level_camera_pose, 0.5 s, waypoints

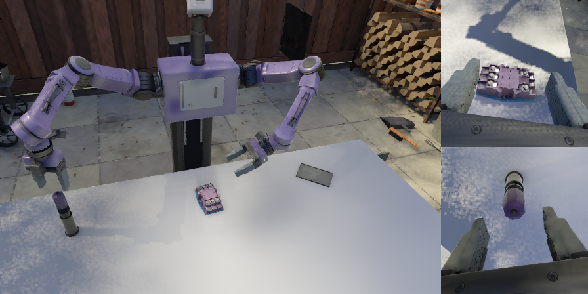R -485 722 696, 0 100 -1, 100 0 -9, 66. L 84 794 892, -86 41 -31, -34 0 94, 80. Base. Camera 958, 3 62 78, 100 -4 0
R379680424500600499600500491066 L521698473414541469466500594080 B500500500

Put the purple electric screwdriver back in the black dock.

R379677424500600500600500491066 L521698473414540469466500594080 B500500501
